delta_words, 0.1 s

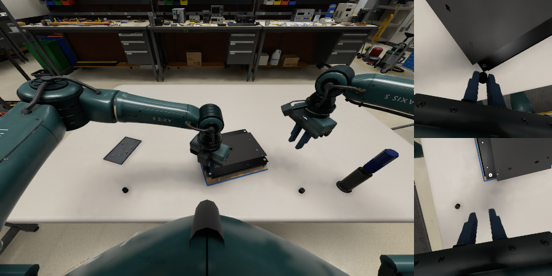R 300 358 339, 0 100 0, -28 0 96, 23. L 8 430 285, 0 100 0, 87 0 -49, 16. Base. Head 0 45. Camera 1288, 0 71 71, 100 0 0

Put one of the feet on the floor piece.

R tipaway 0 L right 1 down 2 away 2 close 16 E501500
